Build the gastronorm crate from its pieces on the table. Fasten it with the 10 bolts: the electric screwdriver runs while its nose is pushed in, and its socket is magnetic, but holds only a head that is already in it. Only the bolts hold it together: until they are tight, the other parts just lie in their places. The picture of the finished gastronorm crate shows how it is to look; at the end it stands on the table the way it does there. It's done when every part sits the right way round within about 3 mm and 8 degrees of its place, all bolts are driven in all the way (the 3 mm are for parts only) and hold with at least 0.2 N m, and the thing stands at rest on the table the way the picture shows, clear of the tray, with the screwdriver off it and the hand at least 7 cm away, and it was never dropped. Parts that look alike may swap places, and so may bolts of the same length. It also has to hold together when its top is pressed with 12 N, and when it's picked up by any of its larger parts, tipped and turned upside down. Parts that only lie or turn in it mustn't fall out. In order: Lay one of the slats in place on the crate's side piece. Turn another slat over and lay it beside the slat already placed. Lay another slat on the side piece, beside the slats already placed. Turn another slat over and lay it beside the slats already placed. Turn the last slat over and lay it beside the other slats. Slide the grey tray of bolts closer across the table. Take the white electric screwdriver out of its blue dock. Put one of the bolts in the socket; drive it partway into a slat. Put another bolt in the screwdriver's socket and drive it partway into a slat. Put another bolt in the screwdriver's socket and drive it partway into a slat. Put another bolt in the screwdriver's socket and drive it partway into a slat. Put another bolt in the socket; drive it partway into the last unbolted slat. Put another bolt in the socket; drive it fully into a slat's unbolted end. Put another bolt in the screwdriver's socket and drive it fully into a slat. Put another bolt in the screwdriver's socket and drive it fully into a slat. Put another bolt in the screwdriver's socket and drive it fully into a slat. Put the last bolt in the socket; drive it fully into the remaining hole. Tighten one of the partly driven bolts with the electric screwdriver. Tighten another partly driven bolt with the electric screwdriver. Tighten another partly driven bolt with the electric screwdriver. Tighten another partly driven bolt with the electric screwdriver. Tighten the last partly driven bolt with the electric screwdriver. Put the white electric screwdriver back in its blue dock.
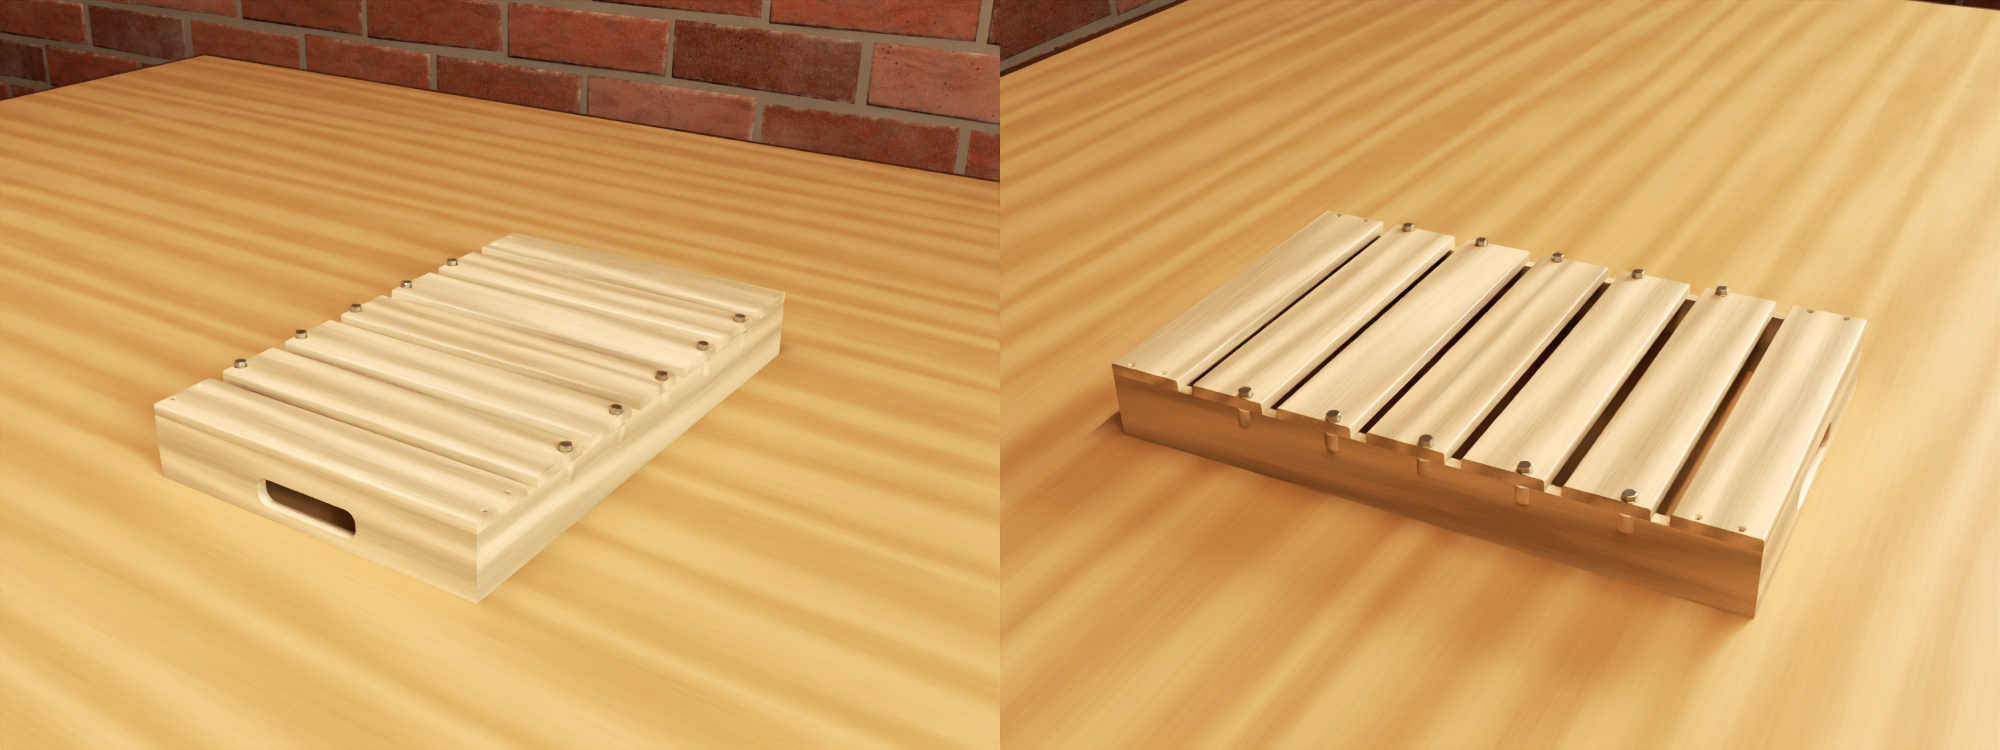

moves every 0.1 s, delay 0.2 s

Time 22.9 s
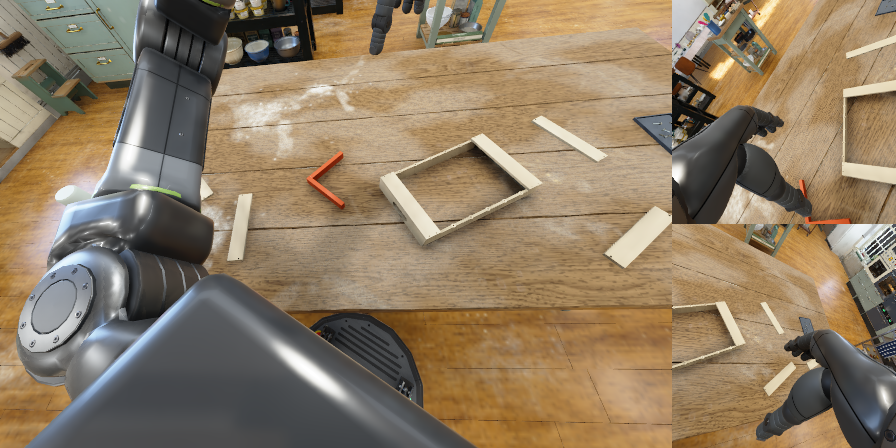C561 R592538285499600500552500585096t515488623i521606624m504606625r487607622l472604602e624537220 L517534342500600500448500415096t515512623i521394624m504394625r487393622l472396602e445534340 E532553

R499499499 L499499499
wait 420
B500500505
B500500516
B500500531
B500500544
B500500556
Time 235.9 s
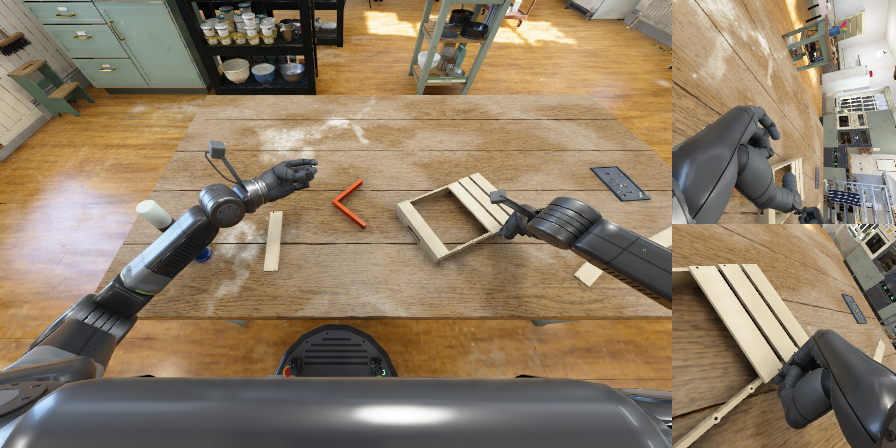C558 R609631324500600501564500577000t521544580i518548625m506544574r490541566l478539559e632568237 L487591346598486511503453412030t515484607i516422607m506456574r490460566l478461560e390607263 E500553

R499499501
hold
R499499501
hold
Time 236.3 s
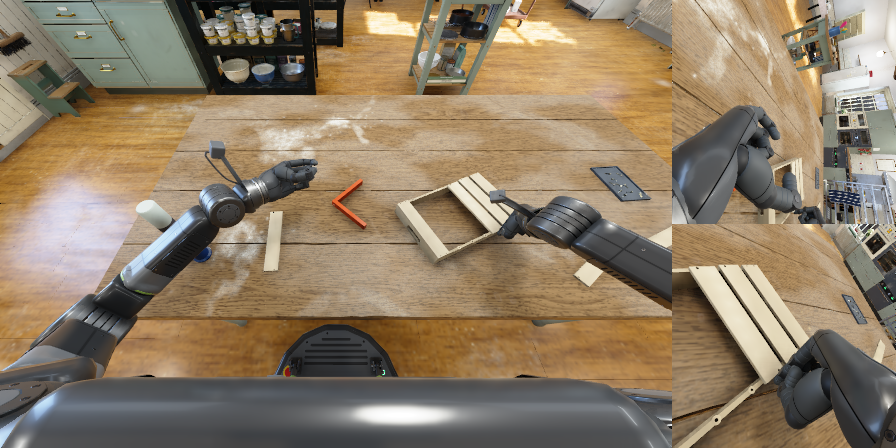C558 R609631325500600501564500577000t521544580i518548625m506544574r490541566l478539559e632569238 L487591346598486511503453412030t515484607i516422607m506456574r490460566l478461560e390607263 E500553

R498499501
hold
hold
hold
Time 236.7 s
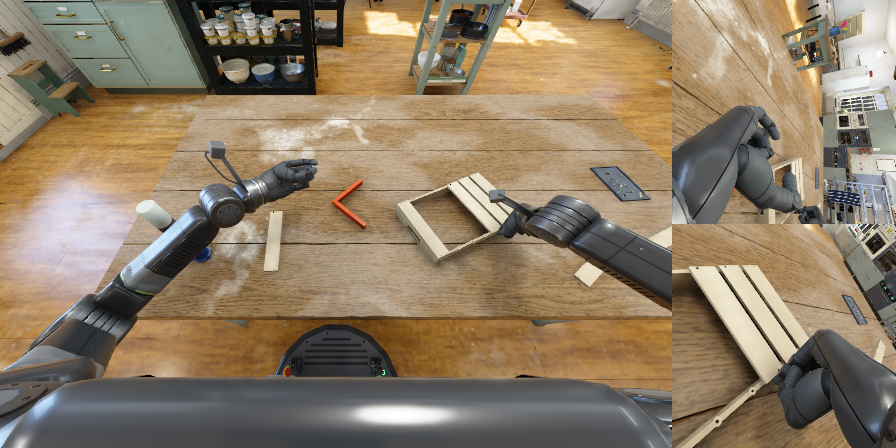C558 R609631325500600500564500577000t521544580i518548625m506544574r490541566l478539559e632569238 L487591346598486511503453412030t515484607i516422607m506456574r490460566l478461560e390607263 E500553

R499498499
R500497498
R500495498
R501491497
R501483497
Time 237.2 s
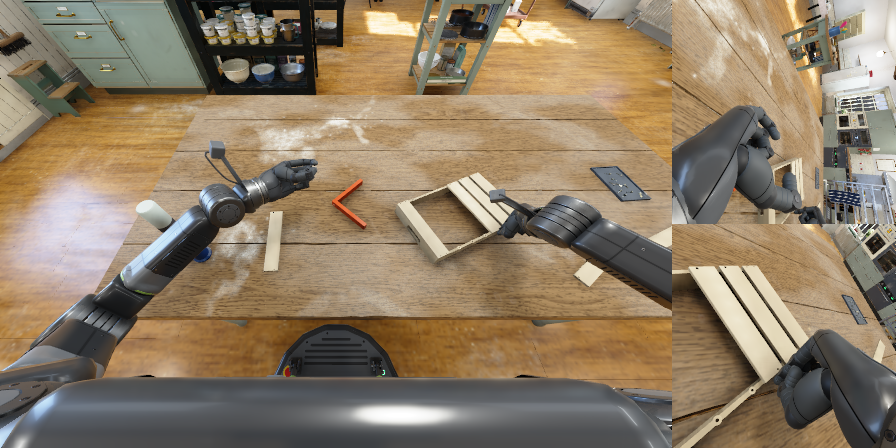C558 R609630325500600501564500577000t521544580i518548625m506544574r490541566l478539559e632568237 L487591346598486511503453412030t515484607i516422607m506456574r490460566l478461560e390607263 E500553

R501475497
R500468498
R500467499
R499472499
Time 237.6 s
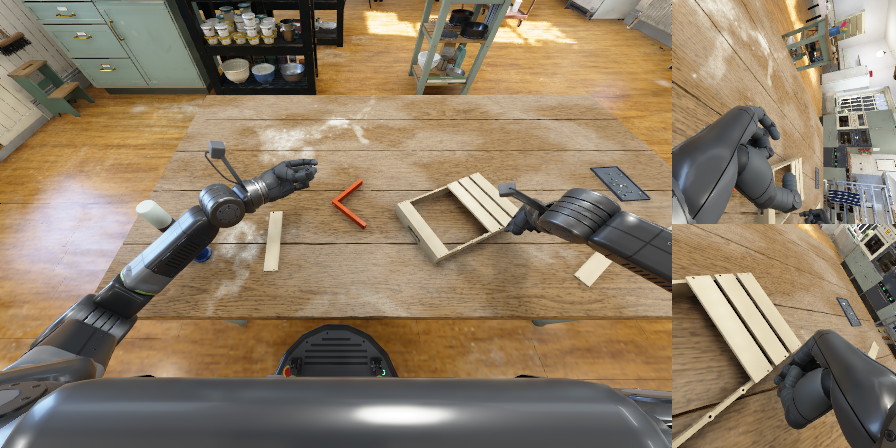C558 R609621324500600501564500577000t521544580i518548625m506544574r490541566l478539559e634559237 L487591346598486511503453412030t515484607i516422607m506456574r490460566l478461560e390607263 E500553

R499482499
R499491500
hold
hold
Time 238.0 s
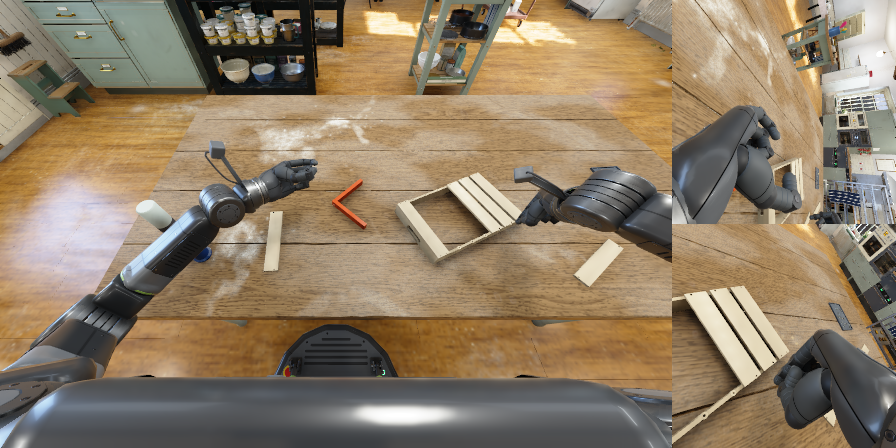C558 R609613323500600501564500577000t521544580i518548625m506544574r490541566l478539559e635552237 L487591346598486511503453412030t515484607i516422607m506456574r490460566l478461560e391607263 E500553

hold
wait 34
B500498500
B500492500
B500484500
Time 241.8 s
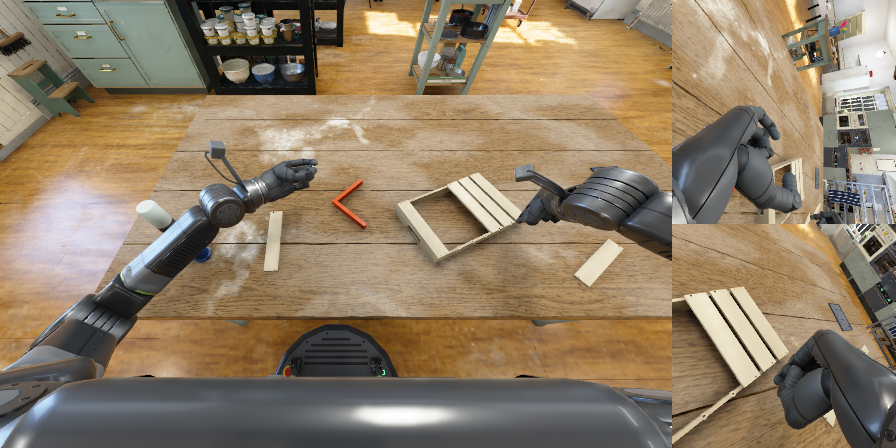C558 R609613323500600501564500577000t521544580i518548625m506544574r490541566l478539559e635553237 L487591346598486511503453412030t515484607i516422607m506456574r490460566l478461560e391607263 E500553

B500476500
B500468500
B500461500
B500454500
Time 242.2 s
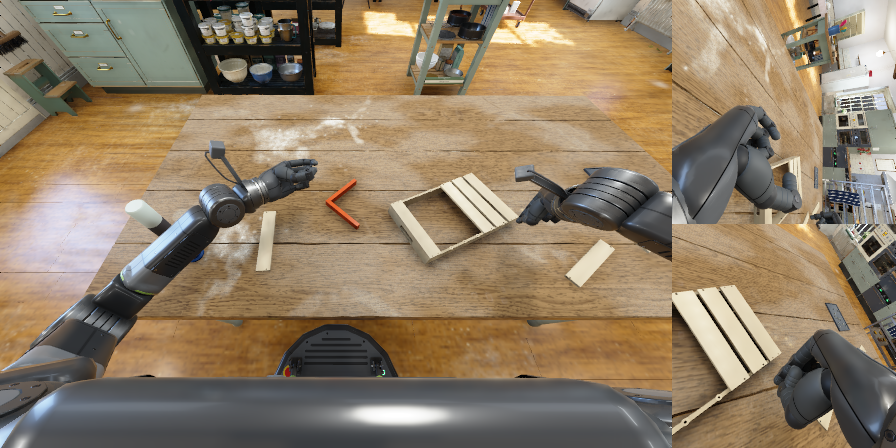C557 R615611328500600501565500576000t521544580i518548625m506544574r490541566l478539559e640551241 L493589352598485510502453412030t515484607i516422607m506456574r490460566l478461560e396605269 E500553

B500449500
B500445500
B500441500
B500436500
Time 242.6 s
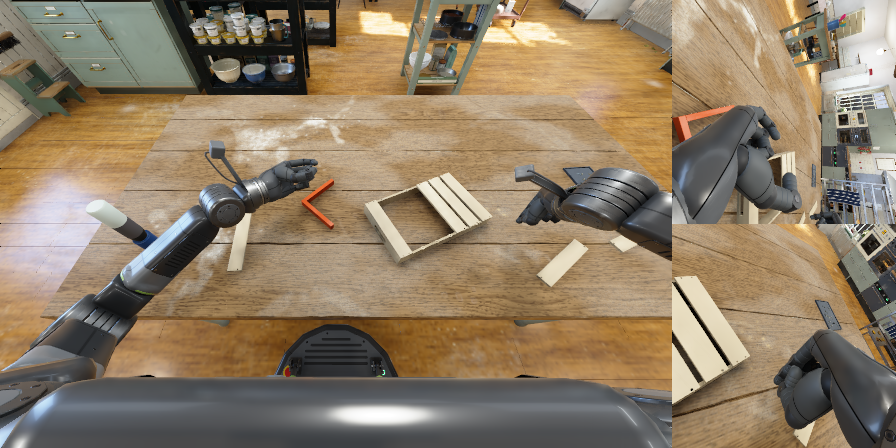C557 R615615322500600501564500577000t521544580i518548625m506544574r490541566l478539559e640555236 L493593345598486510502453412030t515484607i516422607m506456574r490460566l478461560e396609262 E500553

B500434500
B500433499
B500432499
B500432500
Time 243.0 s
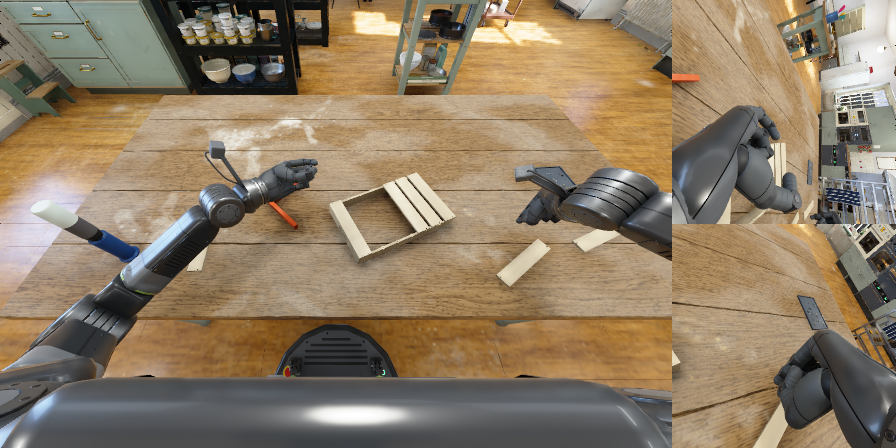C558 R619612323500600501564500577000t521544580i518548625m506544574r490541566l478539559e644552236 L496590345598486511503453412030t515484607i516422607m506456574r490460566l478461560e400606261 E500553

B500434500
B500436500
B500439500
B500443500
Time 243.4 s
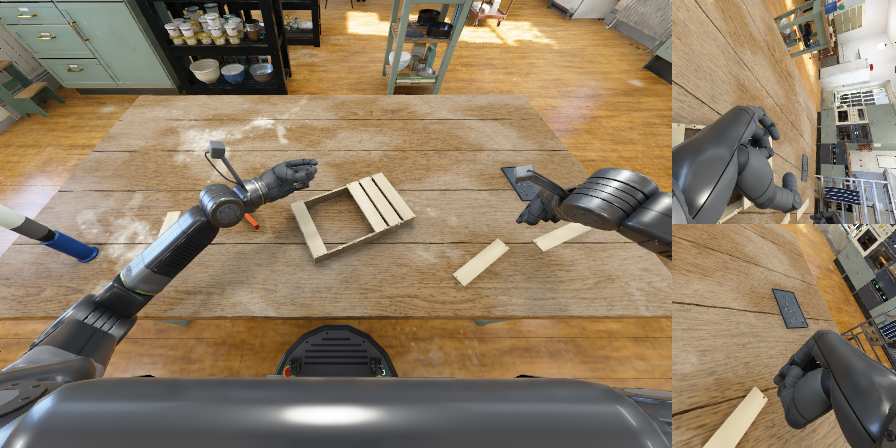C558 R622616325500600501564500577000t521544580i518548625m506544574r490541566l478539559e647556239 L500594348598486511503453412030t515484607i516422607m506456574r490460566l478461560e403610264 E500553

B500447500
B500453500
B500460500
B500466500
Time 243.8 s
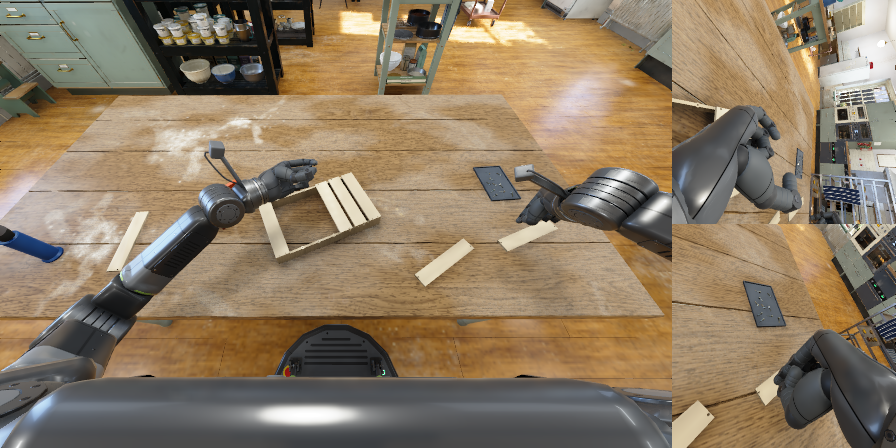C557 R614613324499600501564500577000t521544580i518548625m506544574r490541566l478539559e639553238 L492591347598486511503453412030t515484607i516422607m506456574r490460566l478461560e395606263 E500553

B500474500
B500481500
B500489500
hold
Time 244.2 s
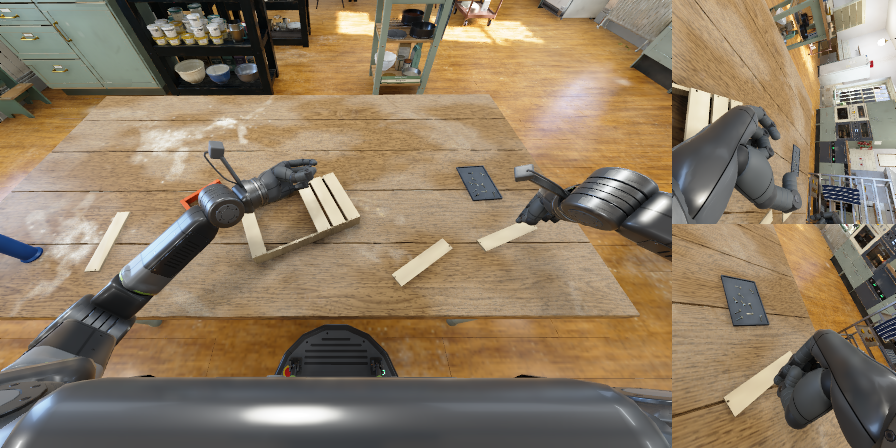C558 R613612326500600501564500577000t521544580i518548625m506544574r490541566l478539559e638552240 L491590349598486511503453412030t515484607i516422607m506456574r490460566l478461560e394606265 E500553

hold
hold
hold
hold
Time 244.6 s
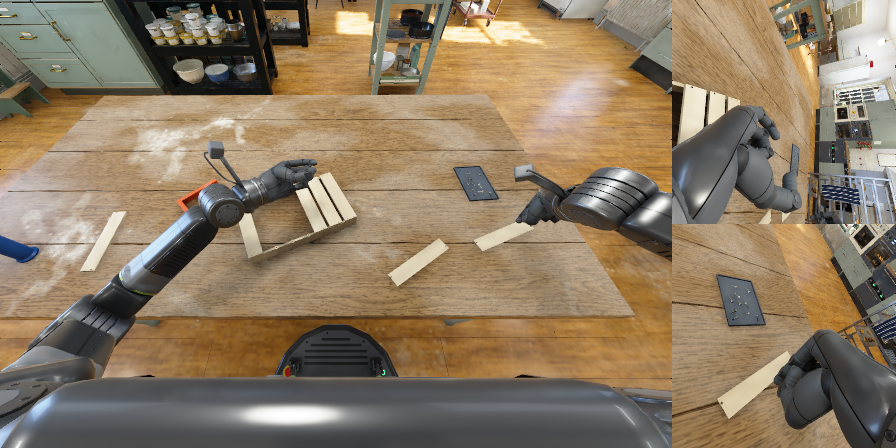C558 R611612324500600501564500577000t521544580i518548625m506544574r490541566l478539559e636552237 L489590347598486510502453412030t515484607i516422607m506456574r490460566l478461560e392606263 E500553

hold
hold
hold
hold
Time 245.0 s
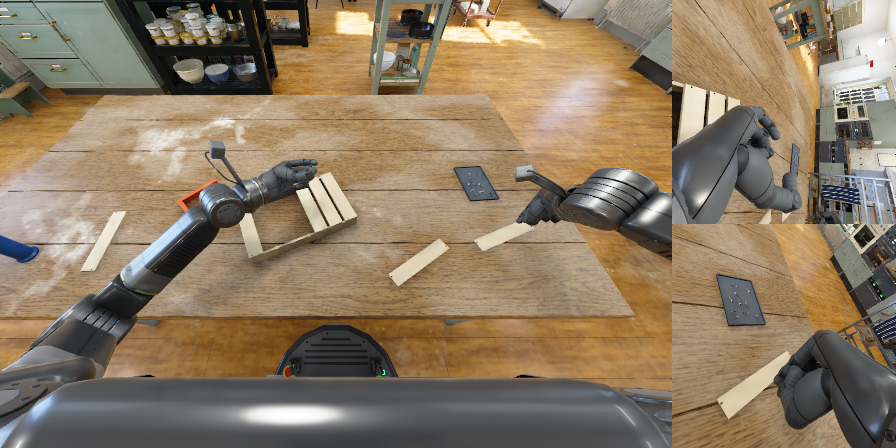C558 R612612324500600501564500576000t521544580i518548625m506544574r490541566l478539559e636552237 L490590347598486510502453412030t515484607i516422607m506456574r490460566l478461560e393606264 E500553

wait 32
L498500500
L493501498499499501500
L486504496497498503500
L475507494495496505500
L464511491494494507500
L456515488492492509500
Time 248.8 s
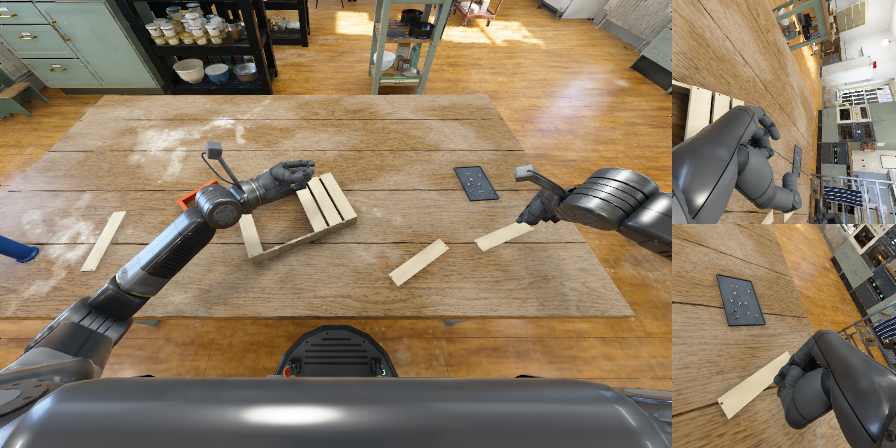C558 R612612324500600501564500576000t521544580i518548625m506544574r490541566l478539559e636552237 L486592346599489512505451413030t515484607i516422607m506456574r490460566l478461560e389604260 E500553

L452517486491491511500
L452517487490491511500
L452518488490492511500
L452517489490492512500e473462479
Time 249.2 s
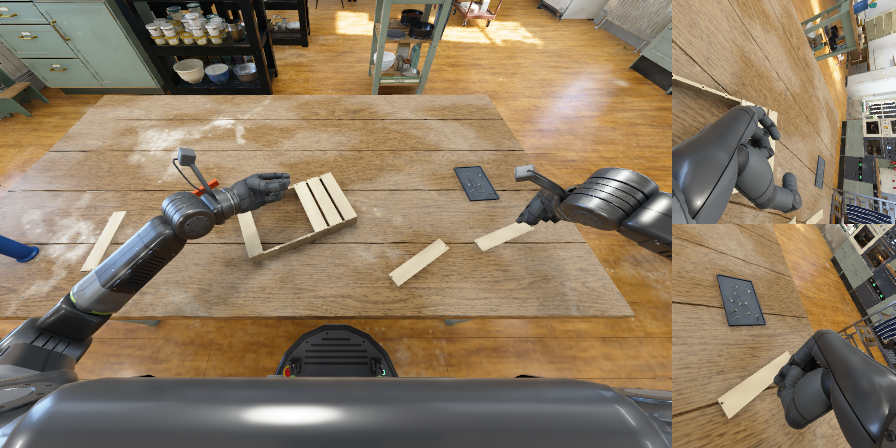C558 R612612324500600501564500576000t521544580i518548625m506544574r490541566l478539559e637552237 L469599342597504524522443421030t515484607i516422607m506456574r490460566l478461560e378596249 E500553

L452516489490493513500
L452515490491493513500
L450517490491493513500
L450516489491494514500
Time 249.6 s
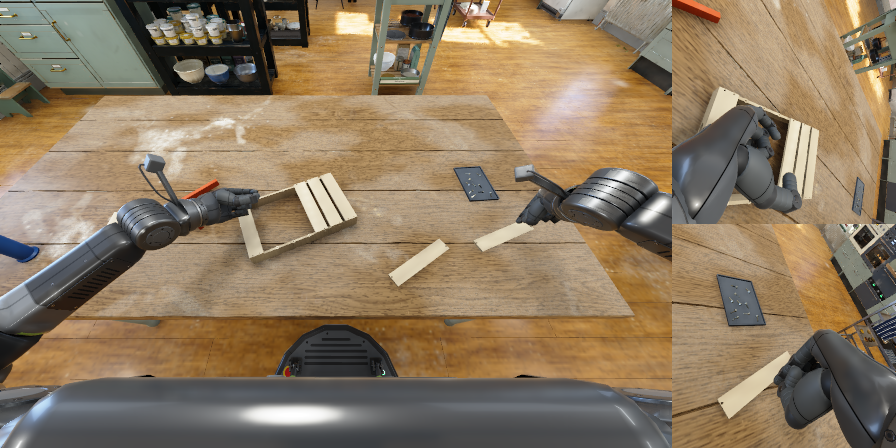C558 R612612324500600501564500576000t521544580i518548625m506544574r490541566l478539559e637552237 L449607338591525533541438433030t515484607i516422607m506456574r490460566l478461560e368580241 E500553

L449515489491494515500
L449513489491494516500
L450513490491494516500
L450512490492494516500
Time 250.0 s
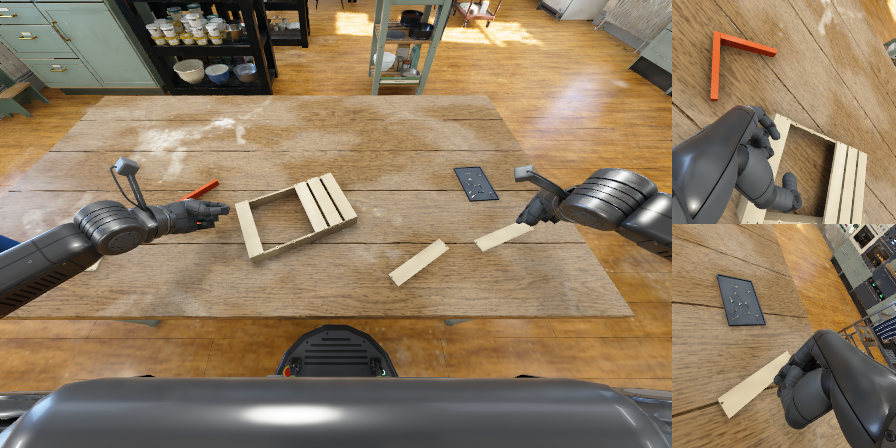C558 R612612324500600501564500576000t521544580i518548625m506544574r490541566l478539559e637552237 L428614333581546536559441445030t515484607i516422607m506456574r490460566l478461560e362558238 E500553

L450511490492494516500
L449510491492494516500
L448510492493494516500
L448509493493493516500
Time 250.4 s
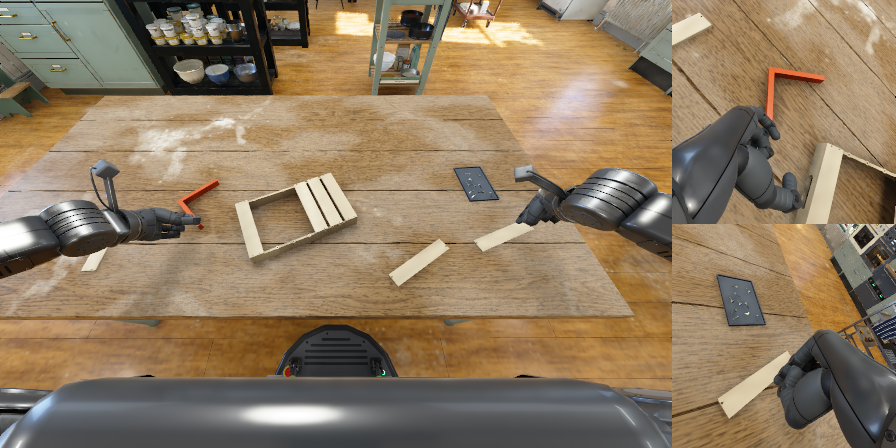C558 R612613324500600501564500576000t521544580i518548625m506544574r490541566l478539559e637552237 L406620329565567536575450457030t515484607i516422607m506456574r490460566l478461560e363536241 E500553

L449508494493492517500
L450507496492492516500
L451506498492491515500
L450507499492490515500e499509505
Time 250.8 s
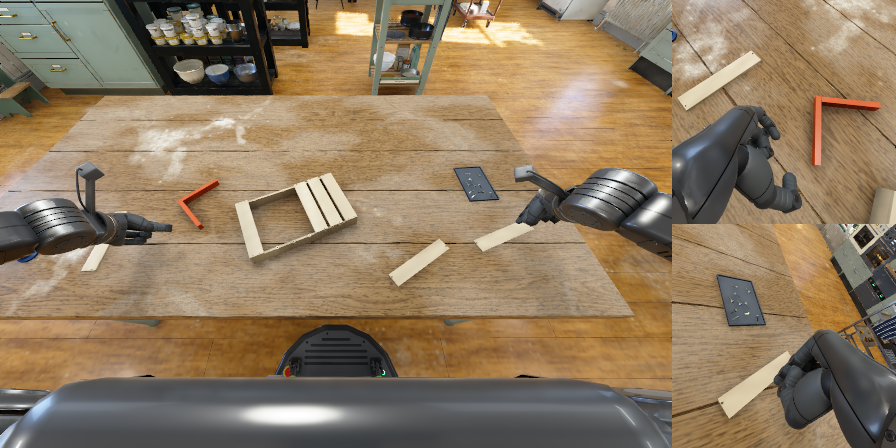C558 R612612324500600501564500576000t521544580i518548625m506544574r490541566l478539559e637552237 L384624327544583534589466469030t515484607i516422607m506456574r490460566l478461560e364532242 E500553

L450508498493490514500
L449507500492490514500
L448505501492489513500e498517510
L450507500492488512500e504498526
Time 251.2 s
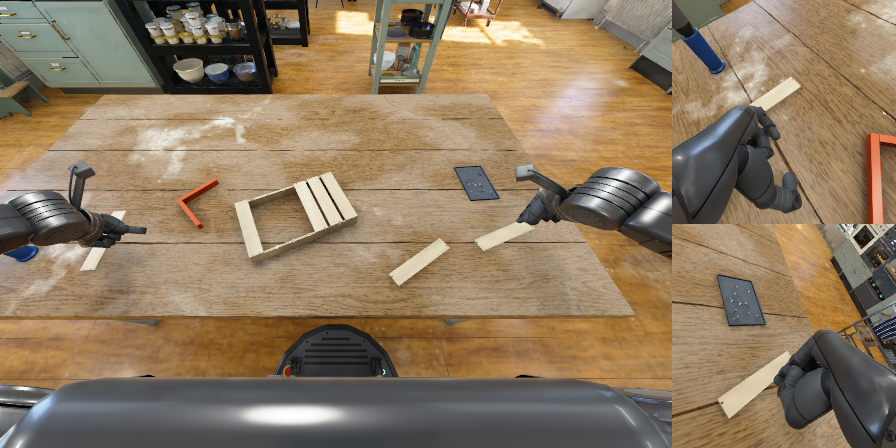C557 R614612323500600501564500577000t521544580i518548625m506544574r490541566l478539559e640551237 L365626322521593529597482486030t515484607i516422607m506456574r490460566l478461560e366536240 E500553

L454507502493489512500
L464510504494492509500e512487541
L475511504496494506500
L486510502498496504500
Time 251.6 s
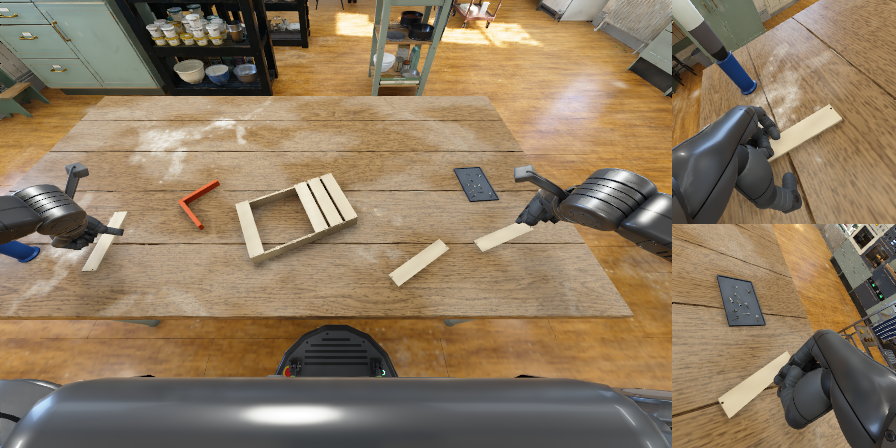C558 R612613324500600501564500576000t521544580i518548625m506544574r490541566l478539559e637552237 L342631326502598521600498501030t515484607i516422607m506456574r490460566l478461560e366535256 E500553

L494508500499498502500
L498503499
hold
hold
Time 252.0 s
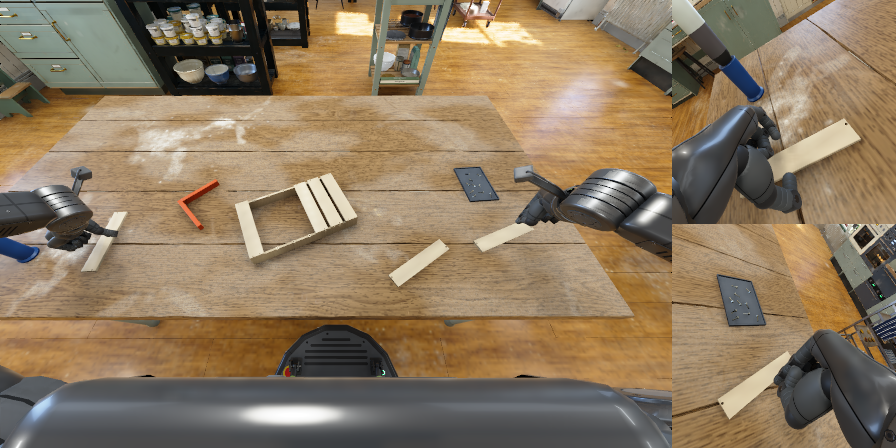C558 R612613324500600501564500576000t521544580i518548625m506544574r490541566l478539559e637552237 L336635327497598517600502506030t515484607i516422607m506456574r490460566l478461560e368535262 E500553

hold
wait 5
L500501501
L500503503
L500507506
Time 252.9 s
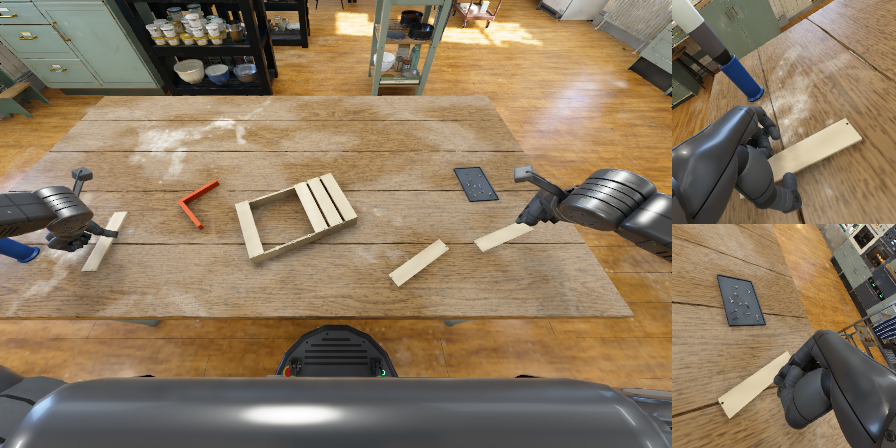C558 R612613324500600501564500576000t521544580i518548625m506544574r490541566l478539559e637552237 L336635327497598518600502506030t515484607i516422607m506456574r490460566l478461560e368535262 E500553

L500511507
L500512506
L500511503
L500508501
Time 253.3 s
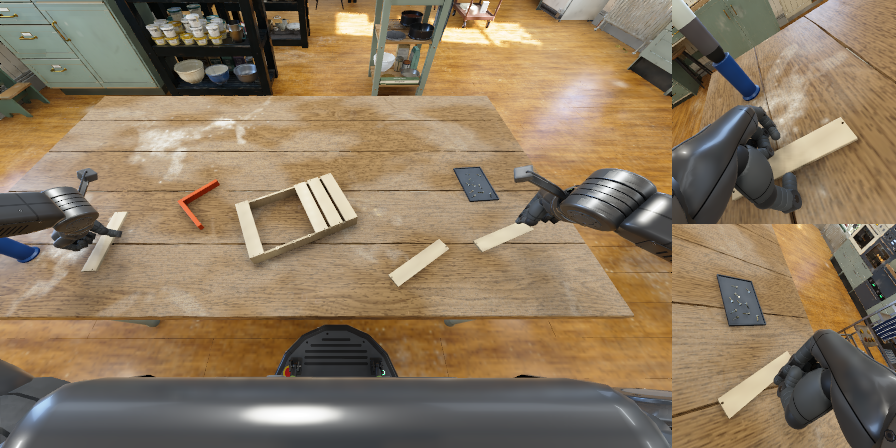C558 R612613324500600501564500576000t521544580i518548625m506544574r490541566l478539559e637552237 L336639329497598517600502506030t515484607i516422607m506456574r490460566l478461560e370537267 E500553

L499506500
hold
L500502500t501500500
hold
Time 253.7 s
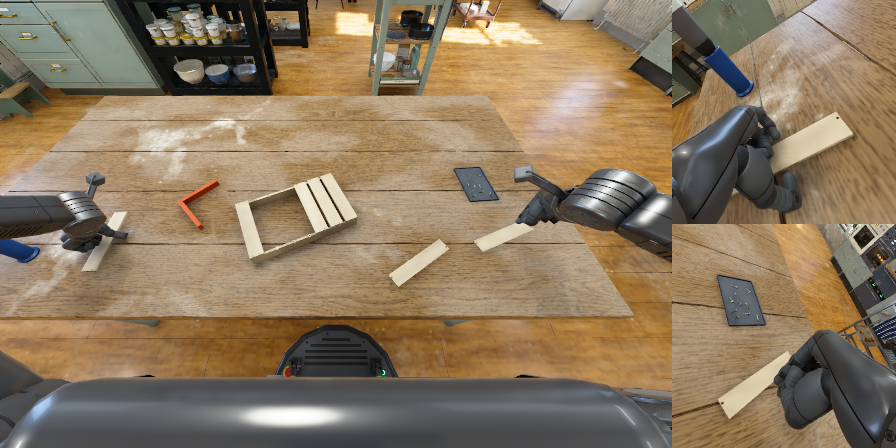C558 R612613324500600501564500576000t521544580i518548625m506544574r490541566l478539559e637552237 L336642329497598518600502506030t515484607i516422607m506456574r490460566l478461560e370539269 E500553

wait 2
Lt501500500
hold
Lt501498499i500501500
L499501500t501495499i500505500
hold
Lt501495500i501505500
Li501505500
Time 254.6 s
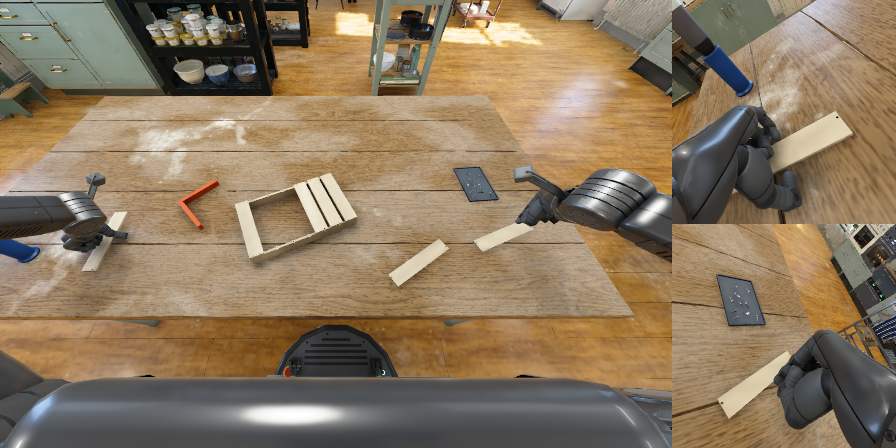C558 R612613324500600501564500576000t521544580i518548625m506544574r490541566l478539559e637552237 L336642330497598518600502506026t516481606i516425607m506456574r490460566l478461560e370539269 E500553

Li501505500
Li500505500
Lt499502500i500501500
Lt499499499i500503498m500501499r500500499l501500499
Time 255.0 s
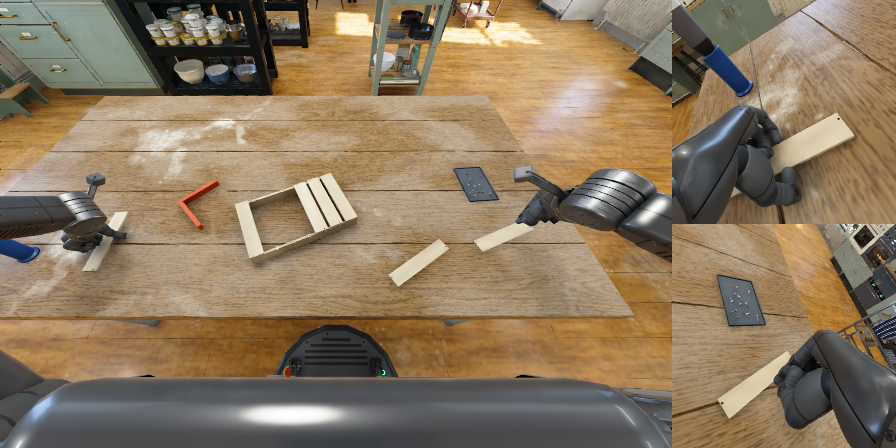C558 R612613324500600501564500576000t521544580i518548625m506544574r490541566l478539559e637552237 L336642329497598518600502506021t517479606i517430608m506456574r490460566l478461560e370539269 E500553

L501501500m500500497r500500497l501500497
Lt500496499i501504499
Lm500500497r500500497
Lt500496499i501506499m500500497r500500497l500499498
Lt500496499i501507498m500500497
Lt500495499m500500497r500499497l500500498
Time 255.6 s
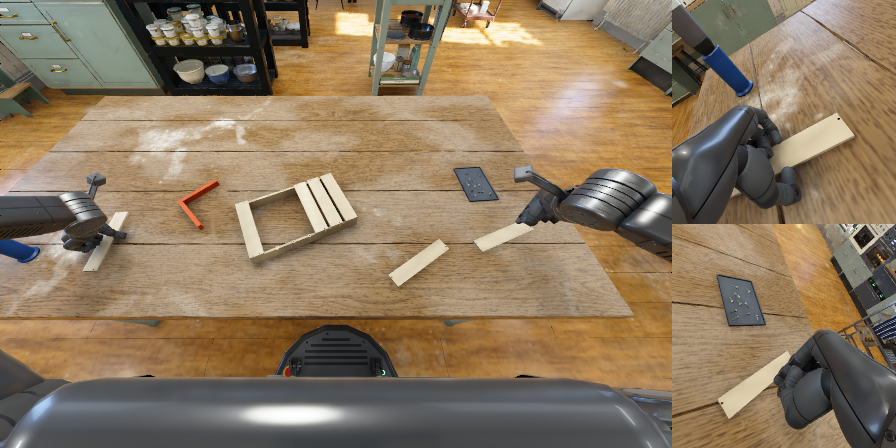C558 R612613324500600501564500576000t521544580i518548625m506544574r490541566l478539559e637552237 L336642329497598518600502506020t517478606i517430607m506456570r490460563l479461557e370539269 E500553

L500502500i501508498m500500497l500500498
Lt500494498i501509497m500500497r500499498l500500498
L500501500t500493498r500499498l500499498
Li501510497m500499498r500499498l500499498
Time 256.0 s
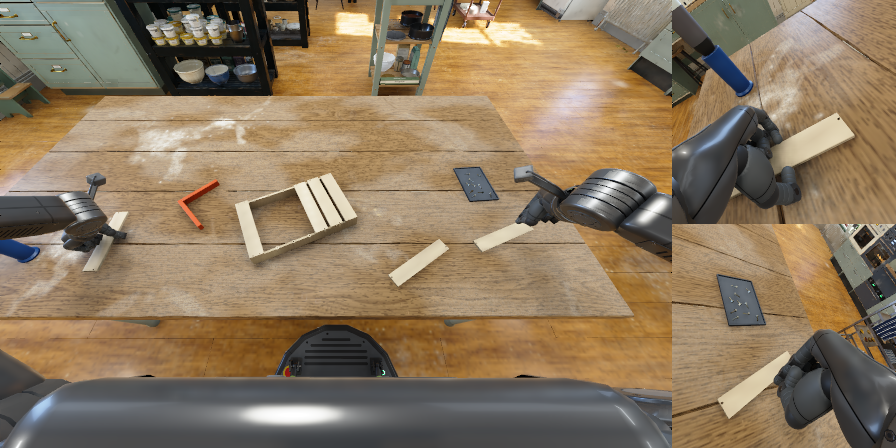C558 R612613324500600501564500576000t521544580i518548625m506544574r490541566l478539559e637552237 L336642329497598518600502506020t517478606i517430608m506456566r490459560l479460554e370539269 E500553

Lm500499498r500499498
Lr500499498l500499498
hold
Ll500499499
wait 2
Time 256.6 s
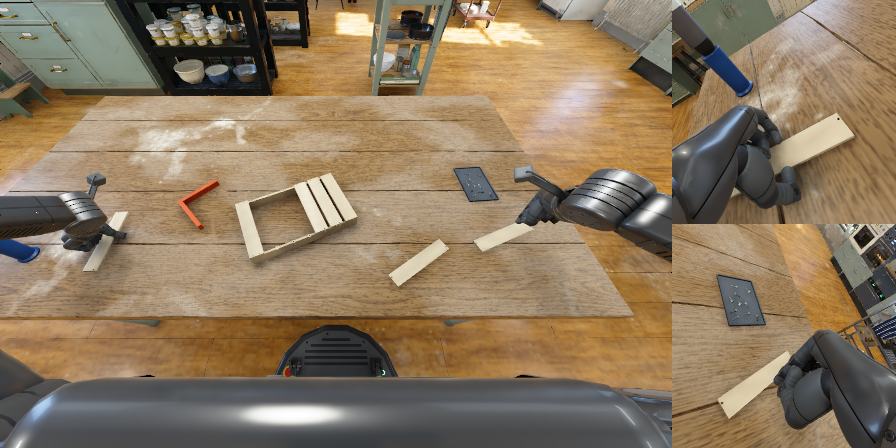C558 R612613324500600501564500576000t521544580i518548625m506544574r490541566l478539559e637553237 L336642330497598518600502506020t517478606i517430608m506455563r490457556l478458551e370539269 E500553

hold
hold
hold
Le493512488
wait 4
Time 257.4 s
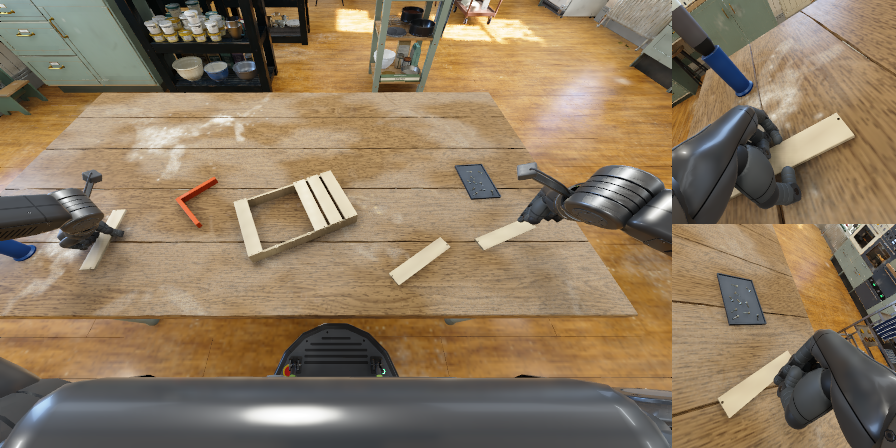C558 R609611322500600501564500576000t521544580i518548625m506544574r490541566l478539559e634550236 L333641328497598518600502506020t517478606i517430608m506455563r490457556l478458551e366540264 E500553

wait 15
Ri500501500
Rt499500511i498512503
Rt497488533i497531504
Rt494461543i497544502l501500500
Rt495449532i499541498
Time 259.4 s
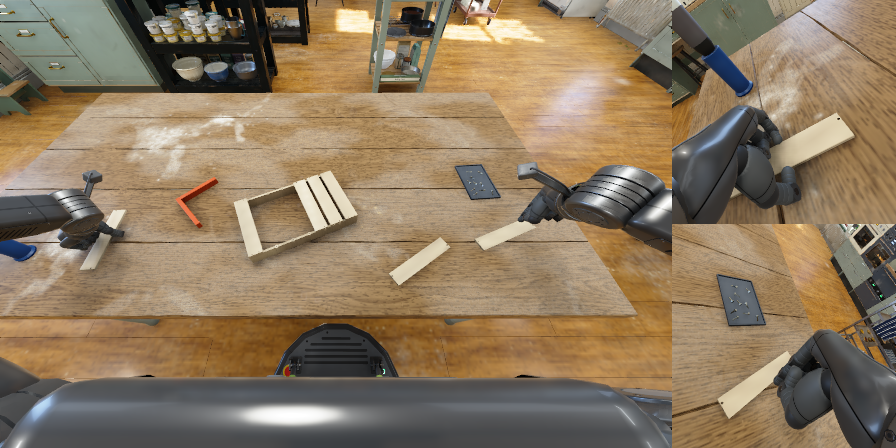C558 R609611322500600501564500576000t521545586i517552626m506544574r490541566l478539559e634550236 L334641328497598518600502506020t517478606i517430608m506455563r490457556l478458551e366540265 E500553

Rt497457513i500534495
Rt499477500
Rt500490498
hold
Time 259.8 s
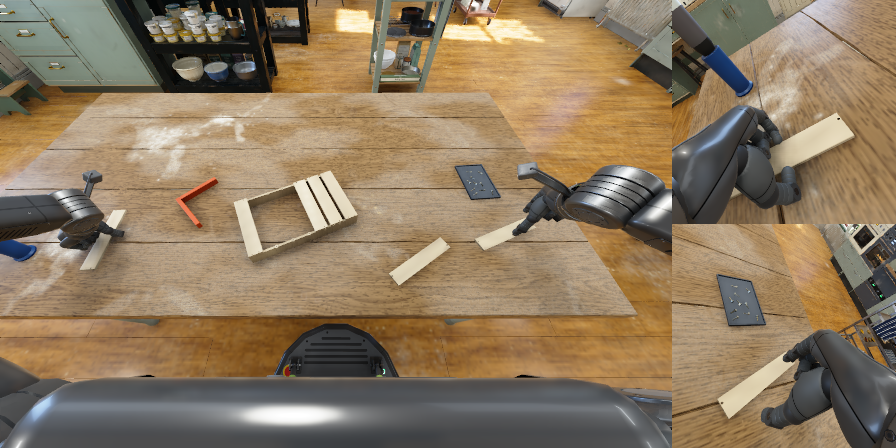C558 R609611322500600501564500576061t515495625i515598626m506544574r490541566l478539559e634550236 L334641328497598518600502506020t517478606i517430608m506455563r490457556l478458551e366540265 E500553

Rt500497499
hold
hold
hold
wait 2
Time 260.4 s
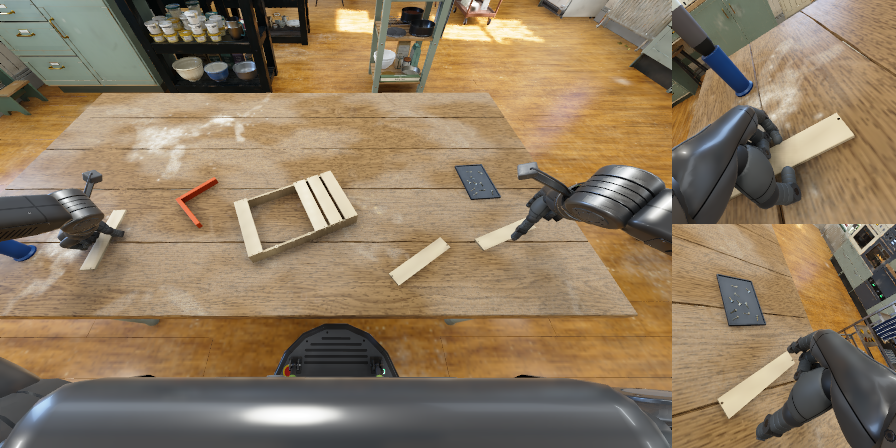C558 R609611322500600501564500576072t515488623i515606624m506544574r490541566l478539559e634550236 L334641328497598518600502506020t517478606i517430608m506455563r490457556l478458551e366540265 E500553

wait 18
Rt500507502i500498501 L499501499
R499500500500498500500t500512502i500493502 L499499499
R497500499500496500500t500515500i500489501 L499495500
R493500498500491501500t500511498i500488501 L501487500500501500500
R490501498499487501500t500509493i500488495 L505479500500503499500
R487501497499484502500t500509487i500488488 L510476500499507497500
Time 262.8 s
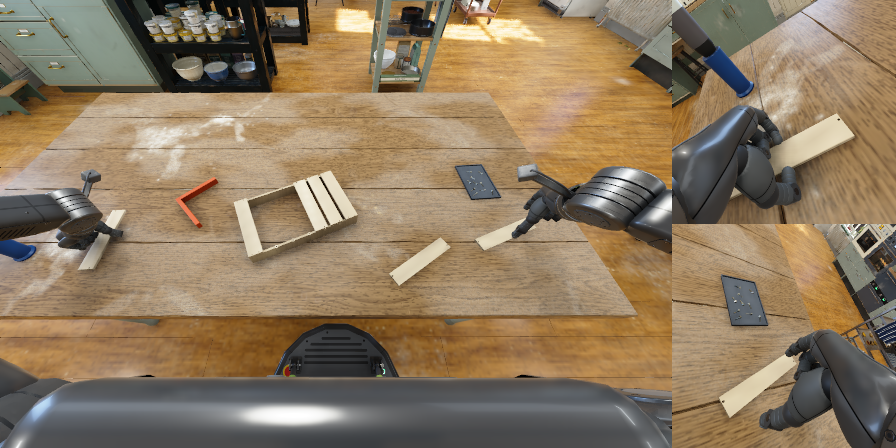C558 R608612322499600501560500580051t515503624i515594625m506544574r490541566l478539559e634545235 L334639328497598518600502505020t517478607i517430608m506455563r490457556l478458551e365539263 E500553

R485502497499482502500t501510485i501488483 L516476501499511496500
R484501497500481502500t501507496i500497498 L521479502500515495500
R483502497500481502500t500506498i501494497m500500497r500500498l501500498 L525484502500517494500
R481503496500480502500t500508498i501491497r500500497 L528485503501519493500
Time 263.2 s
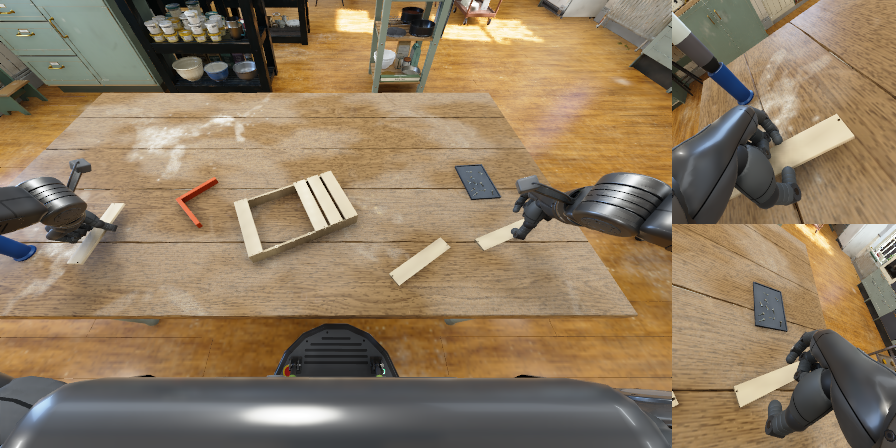C558 R602612321497600499538502592033t516514611i516580612m506544574r490541566l478539559e634537235 L340630328504598517600497491020t517478607i517430608m506455563r490457556l478458551e362538252 E500553

R479504496499480502500t500508496i502489493m500500497l501501497 L529485503501519493500
R477504495499481502500i501494496m500500497r500500497 L531485503503519494500
R475505495500481503500t500496498i499505498m500500503r500500502l500500502 L533486503504519494500
R472507494500481503500t500493498i499508499l500500502 L534488503505519495500
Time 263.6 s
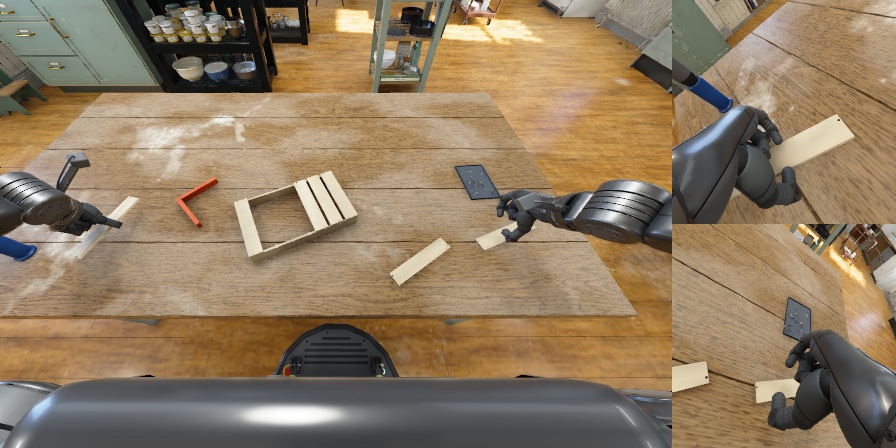C558 R593614319496600497511503599020t516523609i517570609m506544571r490541563l479540556e633534235 L352623329518597515593489465020t517478607i517430608m506455563r490457556l478458551e359551237 E500553

R470509494499481502500i499507499r500500502 L533487502505518497500
R467511493499481503500m500500501r500500502l500500502 L536488502506518498500
R464514492500481504500 L538488501507518498500
R461517491500481505500 L539489501508518499500e504514487
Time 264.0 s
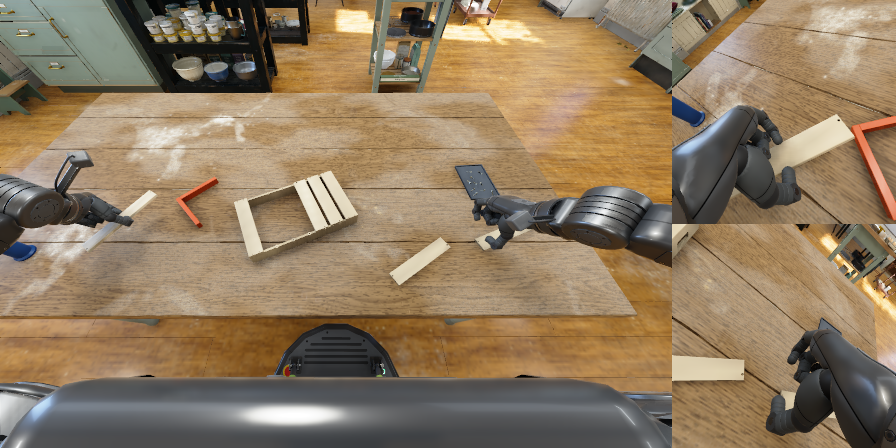C558 R586617316493600495483504598030t516516607i516578608m506544574r490541565l479540559e640541237 L371618328527595517581488442020t517478607i517430608m506455563r490457556l478458551e367566227 E500553

R458520489500482505500 L540491501509518500500
R459520488501482505500 L541492502509518501500
R461521488501483505500 L541493503509518502500
R469521491501487504500 L540494503508517503500
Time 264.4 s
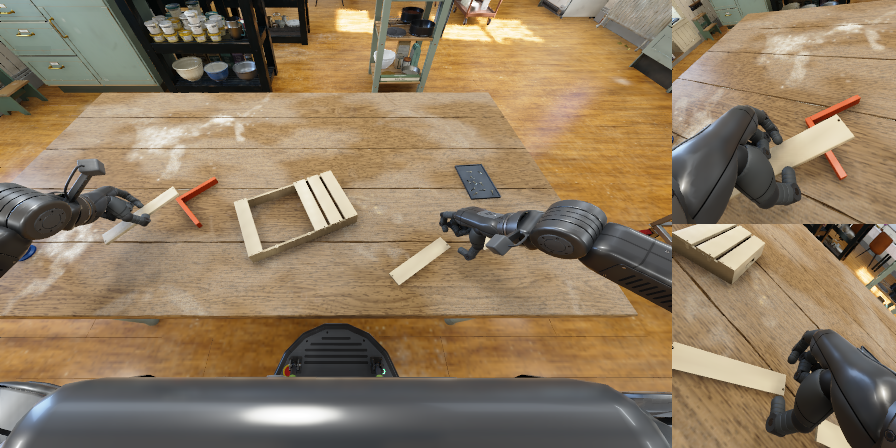C558 R569624312488599493457501590030t516516607i516578607m506544574r490541566l479539560e638568236 L388614328531593521563496422020t517478607i517430608m506455563r490457556l478458551e368571222 E500553

R478521494501491504500 L539496503508517504500e499498501
R488516497500494502500 L540496503508518505500
R495511498 L540497503508518505500
R499505500 L540497504508518505500
